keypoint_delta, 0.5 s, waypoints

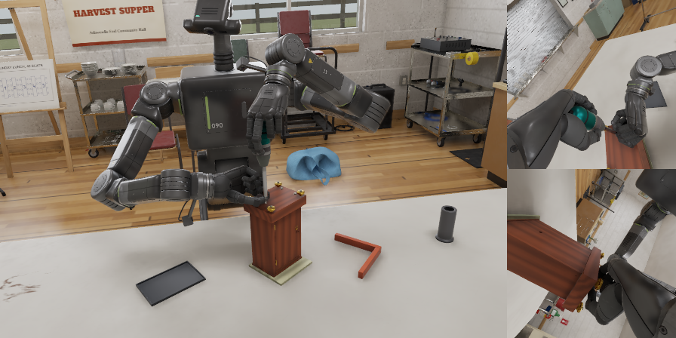R 12 448 844, 87 19 -45, 46 0 89, 0, tips 17 40 106, 19 52 108, 7 45 64, -10 43 58, -22 41 52. L 4 312 849, -2 100 -4, 42 4 91, 27, tips 15 -27 124, 23 -68 125, 6 -70 126, -10 -43 56, -21 -42 51. Base. Camera 654, -2 40 92, 100 5 0

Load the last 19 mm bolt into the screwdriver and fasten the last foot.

R500500500t501505498i501493495m500500499r500500498l500500499 L504499500499500482493501522t500486496i500506498m501509497r500500500l500500500 B500500500
